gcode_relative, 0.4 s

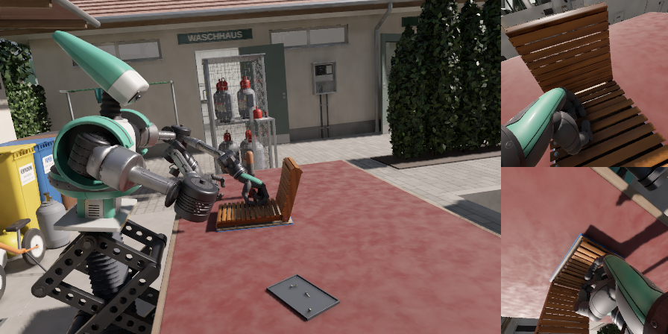R 402 12 139, 95 -11 -28, -24 29 -93, 13, tips 18 27 107, 17 67 108, 6 43 74, -10 40 66, -21 39 59. L 517 91 39, -7 -41 -91, -99 10 4, 2, tips 18 -33 107, 18 -56 108, 6 -44 66, -10 -42 59, -21 -41 53. Base. Camera 359 -1144 481, 12 97 -22, 99 -14 -9

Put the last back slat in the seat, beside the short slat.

T1 G91 G1 X-0.6 Y-0.1 Z0.6 A0.0 B0.0 C0.0 S13.2
T2 G91 G1 X-0.2 Y0.1 Z-3.0 A0.0 B0.0 C0.0 S0.0
